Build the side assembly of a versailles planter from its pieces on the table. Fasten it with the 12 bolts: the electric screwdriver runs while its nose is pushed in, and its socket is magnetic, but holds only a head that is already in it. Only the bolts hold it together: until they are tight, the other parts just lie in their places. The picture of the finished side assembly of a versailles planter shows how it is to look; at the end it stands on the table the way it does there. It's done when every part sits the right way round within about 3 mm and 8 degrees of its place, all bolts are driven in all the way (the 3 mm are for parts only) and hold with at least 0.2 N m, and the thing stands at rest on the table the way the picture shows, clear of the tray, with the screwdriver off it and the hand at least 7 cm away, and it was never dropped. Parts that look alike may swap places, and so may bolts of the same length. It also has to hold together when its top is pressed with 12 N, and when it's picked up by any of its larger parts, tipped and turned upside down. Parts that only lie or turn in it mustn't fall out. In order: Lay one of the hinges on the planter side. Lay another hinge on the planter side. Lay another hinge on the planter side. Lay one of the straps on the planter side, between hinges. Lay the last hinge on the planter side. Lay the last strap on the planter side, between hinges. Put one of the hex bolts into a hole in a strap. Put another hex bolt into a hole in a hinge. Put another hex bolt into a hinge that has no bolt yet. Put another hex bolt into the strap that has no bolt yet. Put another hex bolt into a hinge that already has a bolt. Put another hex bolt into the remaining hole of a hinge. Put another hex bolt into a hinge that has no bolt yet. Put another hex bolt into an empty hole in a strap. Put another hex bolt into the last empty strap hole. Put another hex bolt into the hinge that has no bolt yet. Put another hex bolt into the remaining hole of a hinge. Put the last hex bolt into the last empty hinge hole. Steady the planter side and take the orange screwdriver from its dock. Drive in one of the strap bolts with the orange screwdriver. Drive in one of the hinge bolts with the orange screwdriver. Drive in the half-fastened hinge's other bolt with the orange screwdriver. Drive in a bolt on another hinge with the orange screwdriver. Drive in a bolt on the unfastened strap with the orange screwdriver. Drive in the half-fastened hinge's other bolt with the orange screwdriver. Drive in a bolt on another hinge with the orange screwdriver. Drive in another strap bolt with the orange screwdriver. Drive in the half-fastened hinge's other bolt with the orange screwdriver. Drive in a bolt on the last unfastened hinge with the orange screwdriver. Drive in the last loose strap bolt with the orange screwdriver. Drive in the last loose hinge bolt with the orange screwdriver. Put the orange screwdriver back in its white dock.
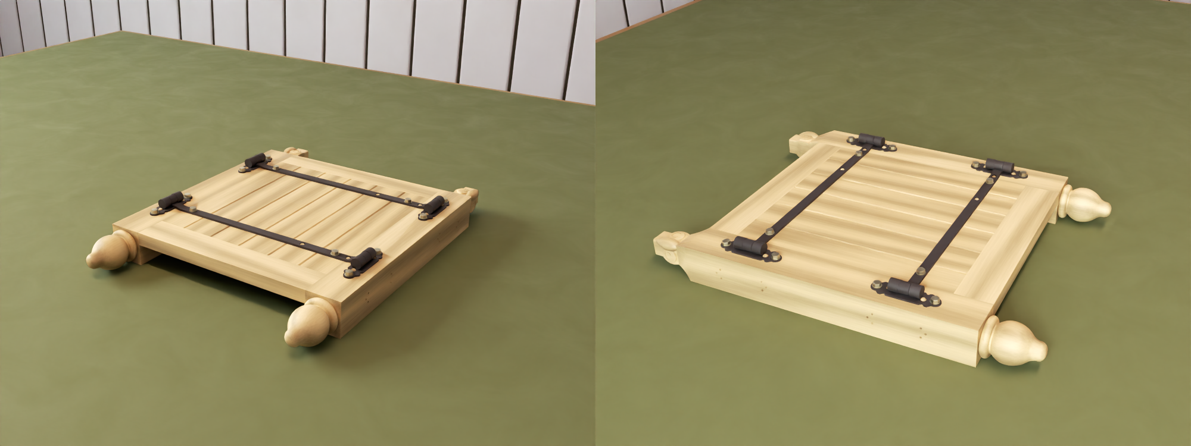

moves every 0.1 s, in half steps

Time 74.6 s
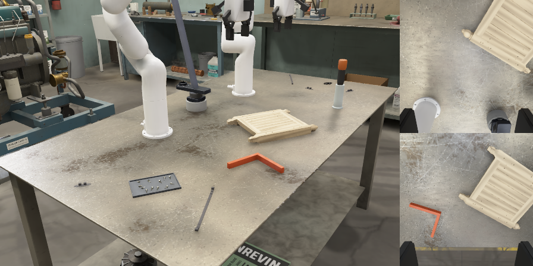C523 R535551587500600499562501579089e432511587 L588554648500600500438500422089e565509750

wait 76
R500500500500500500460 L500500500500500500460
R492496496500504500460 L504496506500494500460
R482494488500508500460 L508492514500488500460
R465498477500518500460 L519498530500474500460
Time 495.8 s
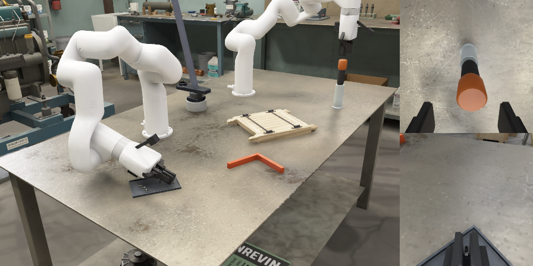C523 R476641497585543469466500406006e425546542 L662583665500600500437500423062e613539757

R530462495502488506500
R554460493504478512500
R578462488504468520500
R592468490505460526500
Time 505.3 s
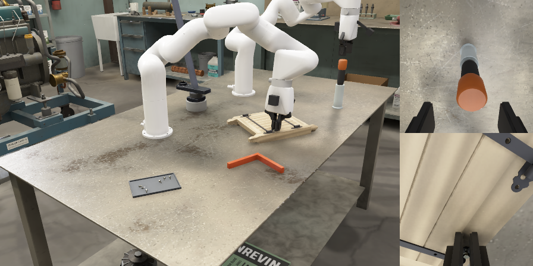C523 R572636581490599489575500434006e518544610 L662583665500600500437500423062e613539757

hold
hold
hold
hold
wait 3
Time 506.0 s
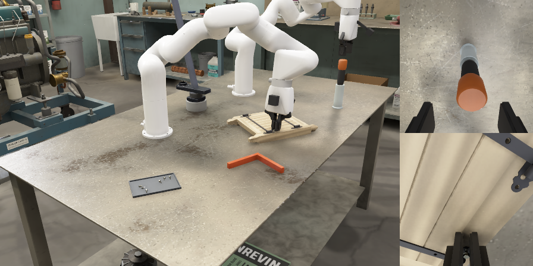C523 R572636581490599489575500434006e518544610 L662583665500600500437500423062e613539757

hold
hold
hold
hold
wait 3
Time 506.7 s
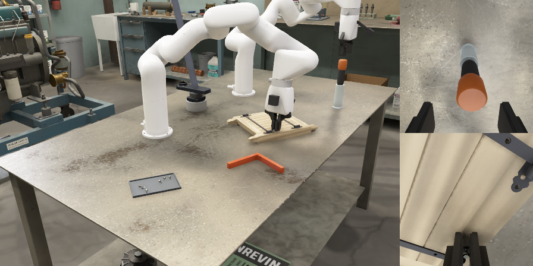C523 R572636581490599489575500434006e518544610 L662583665500600500437500423062e613539757

hold
hold
hold
hold
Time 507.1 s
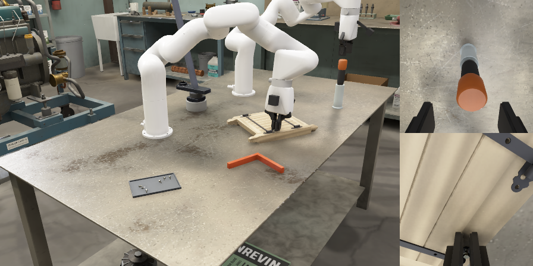C523 R572636581490599489575500434006e518544610 L662583665500600500437500423062e613539757

hold
hold
hold
hold
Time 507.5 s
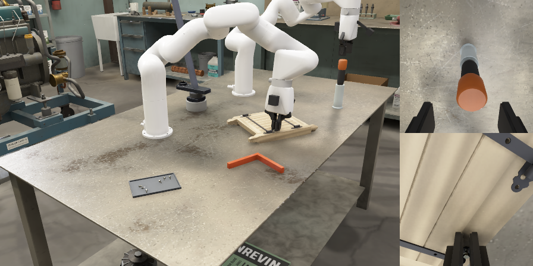C523 R572636581490599489575500434006e518544610 L662583665500600500437500423062e613539757

hold
hold
hold
hold
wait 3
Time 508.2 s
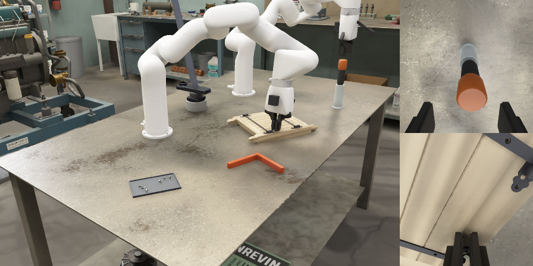C523 R572636581490599489575500434006e518544610 L662583665500600500437500423062e613539757

hold
hold
hold
hold
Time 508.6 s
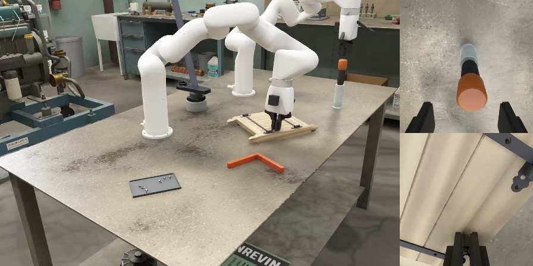C523 R572636581490599489575500434006e518544610 L662583665500600500437500423062e613539757

hold
hold
hold
hold
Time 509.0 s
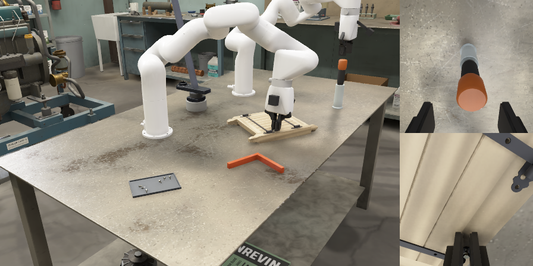C523 R572636581490599489575500434006e518544610 L662583665500600500437500423062e613539757

hold
hold
hold
hold
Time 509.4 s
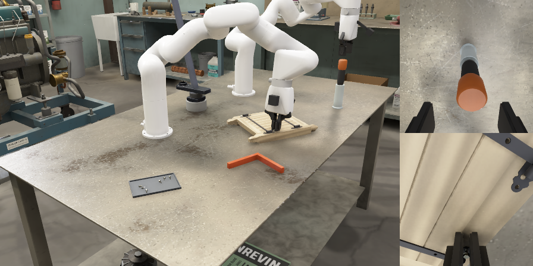C523 R572636581490599489575500434006e518544610 L662583665500600500437500423062e613539757

hold
hold
hold
hold
hold
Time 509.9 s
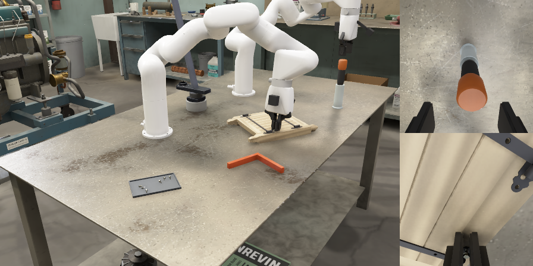C523 R572636581490599489575500434006e518544610 L662583665500600500437500423062e613539757

hold
hold
hold
hold
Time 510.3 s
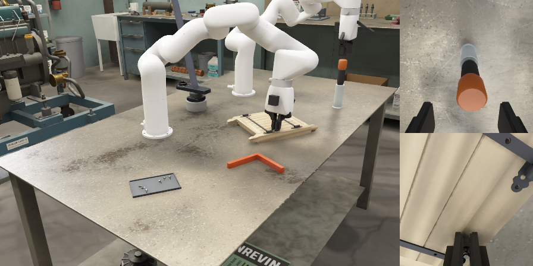C523 R572636581490599489575500434006e518544610 L662583665500600500437500423062e613539757

hold
hold
hold
hold
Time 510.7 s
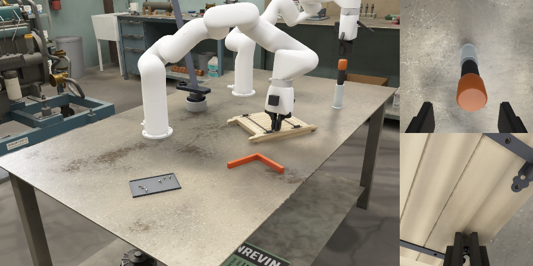C523 R572636581490599489575500434006e518544610 L662583665500600500437500423062e613539757

hold
hold
hold
hold
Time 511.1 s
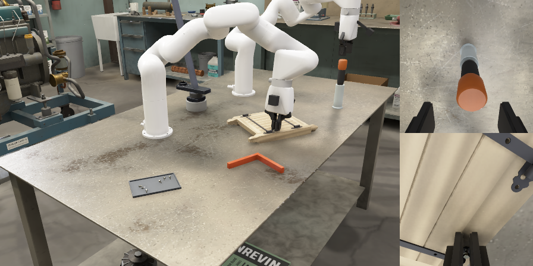C523 R572636581490599489575500434006e518544610 L662583665500600500437500423062e613539757

hold
hold
hold
R500500500500500500514
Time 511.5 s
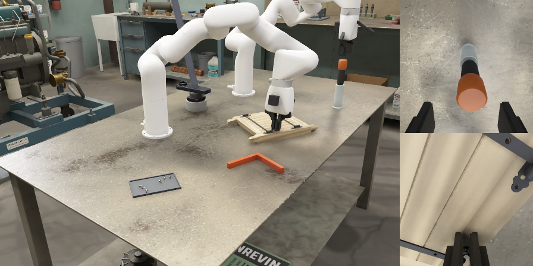C523 R572636581490599489575500434006e518544610 L662583665500600500437500423062e613539757

R500500500500500500508
hold
hold
hold
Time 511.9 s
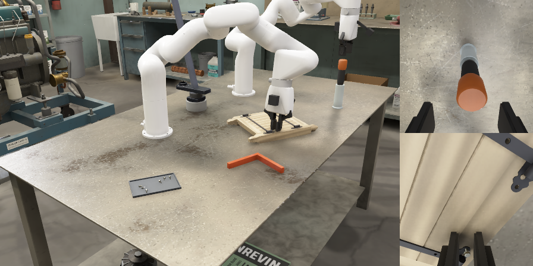C523 R572636581490599489575500434014e518544610 L662583665500600500437500423062e613539757

hold
R500494500
R500484498
R498468490502502496500
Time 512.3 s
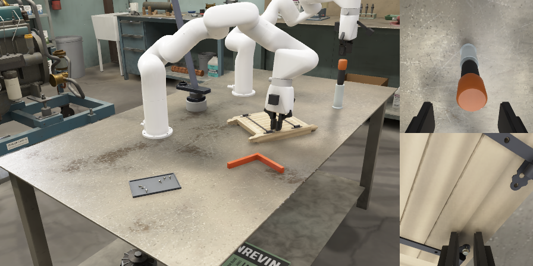C523 R572635581490599489575500434014e518543610 L662583665500600500437500423062e613539757

R493456474508510492500
R485454448516520486500
R476460423521530477500
R468468409525536471506
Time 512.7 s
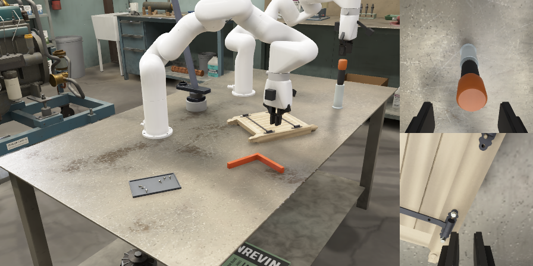C523 R570627574497600497569499427014e512534603 L662583665500600500437500423062e613539757

R460476407525540467500
R454480405523542465500
R452482409521540463500
R444486405517542462500
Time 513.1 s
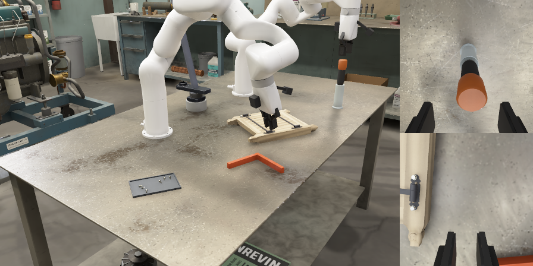C523 R562622555522597511545500411020e499523587 L662583665500600500437500423062e613539757

R444488409513542460500
R442494413511544460500
R434496416509544460500
R426500418505546460500
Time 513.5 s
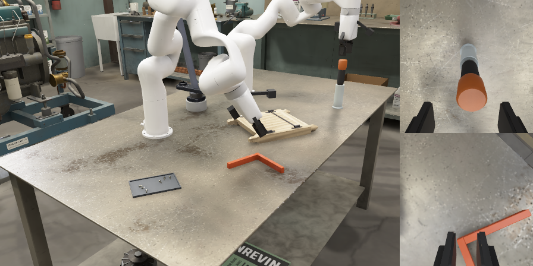C523 R551620537550586508516500401020e483516577 L662583665500600500437500423062e613539757

R426502422501546460500
R420506424499548462500
R414504424495550464500
R412506432491550466500
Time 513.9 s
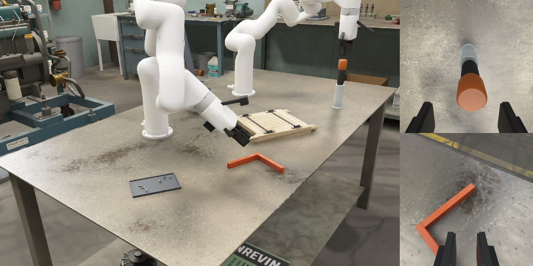C523 R533620519572568485479501402020e474516570 L662583665500600500437500423062e613539757

R404510438487550468500
R401510444485550472500
R397512447485552478500
R397514449488552482500
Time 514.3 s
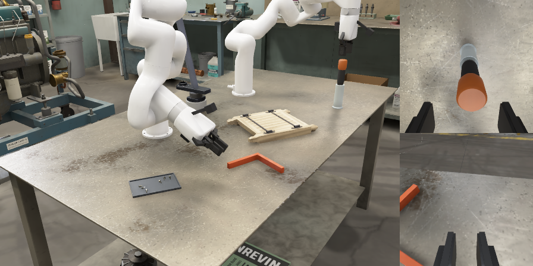C523 R513622506572551453446500416020e474522560 L662583665500600500437500423062e613539757

R403514452490548486500
R399518456492548492500e511546452
R395522463494548496500
R391524467496548498500
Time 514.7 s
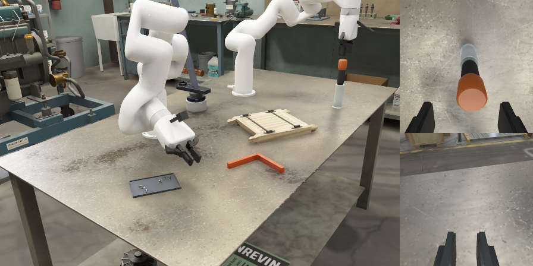C523 R492626497555544429421501439020e475530551 L662583665500600500437500423062e613539757

R391524471498548500500
R401524474498544500500
R405528478498542500500
R420530484498534500500
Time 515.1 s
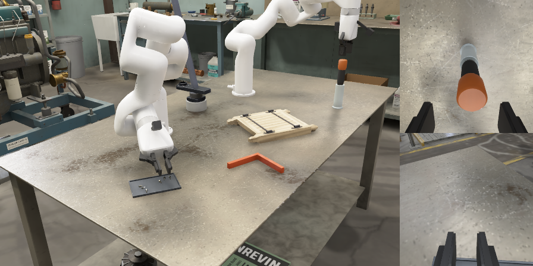C523 R470631491530543415406500467020e473537544 L662583665500600500437500423062e613539757

R438530490500526500500
R456524491500518500500
R472518495500512500500
R482516496500508500500
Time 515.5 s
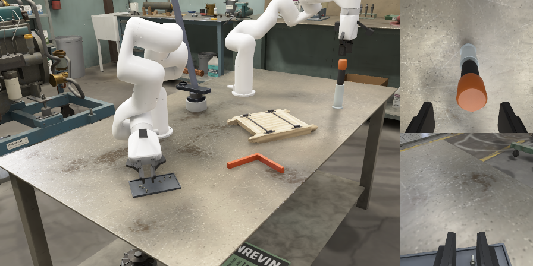C523 R460636489518543412402500481020e471542540 L662583665500600500437500423062e613539757

R490514498
R494510498
R498504500500502500500
hold
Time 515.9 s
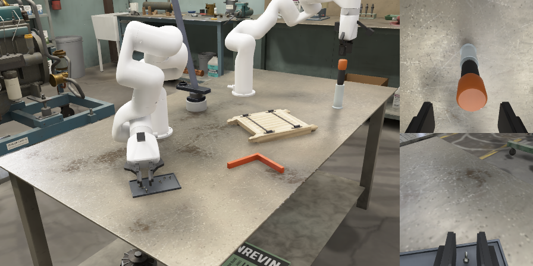C523 R458638489516543411401501483020e470545538 L662583665500600500437500423062e613539757

hold
R500500500
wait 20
R500502500500500500491
R500508500
R500514500
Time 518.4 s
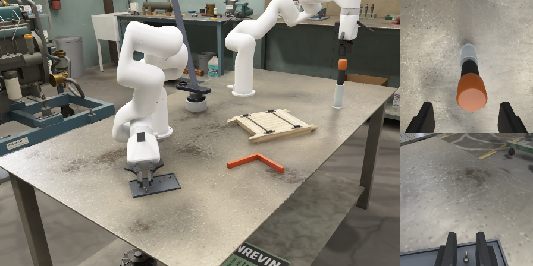C523 R458638489515544411401500483015e471545538 L662583665500600500437500423062e613539757

R500516500
R502514498
R502512498
R500510500
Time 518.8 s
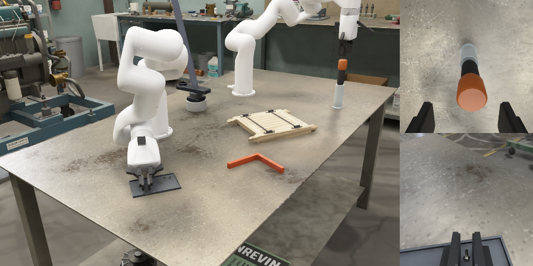C523 R458641489515543411401501483011e471548536 L662583665500600500437500423062e613539757

R500508502
R500504500
hold
hold
